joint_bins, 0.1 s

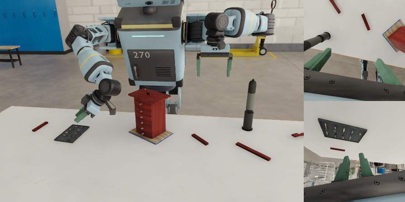R joints 123 7 -132 72 -96 95 129, 576 -232 111, 6 -75 -66, 92 29 -24, 24. L joints 134 68 -96 119 -79 96 -129, 420 331 273, 0 0 -100, 1 -100 0, 110. Torso joints 421. Base. Camera 1452 287 575, -90 -20 -38, -20 98 -4

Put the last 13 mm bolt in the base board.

121 129 129 121 118 129 145 55 129 128 129 128 129 129 128 255 127 128 128 128
